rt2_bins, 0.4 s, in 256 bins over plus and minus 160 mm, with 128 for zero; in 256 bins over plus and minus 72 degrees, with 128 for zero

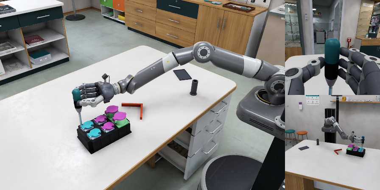R 712 707 241, 30 95 1, 95 -30 0, 30, tips 0 -29 175, 30 23 178, 0 24 177, -30 24 177. Base. Camera -129 1197 915, 55 -61 -57, -74 -67 1

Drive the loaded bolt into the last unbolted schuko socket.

0 127 128 133 128 128 128 230 128 128 128 128 128 128 128 128 128 128 128 128 128 128 128
